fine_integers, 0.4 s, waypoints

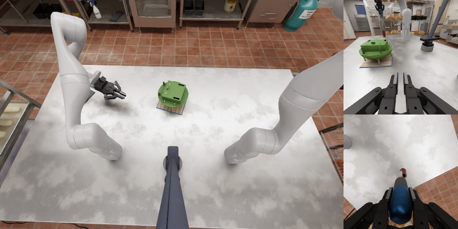R 298 -661 333, 0 1 -100, 86 -50 -1, 34. L 360 309 118, -33 -91 -27, -94 34 -1, 11. Camera -98 2 805, 44 1 -90, 3 -100 0
29848,-66112,33266,-27144,-15568,-37,3367,36037,30949,11800,11014,-15837,8456,1100

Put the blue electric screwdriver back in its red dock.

29105,-69871,30224,-27294,-15335,7,1,36039,30913,11799,11010,-15843,8456,1100
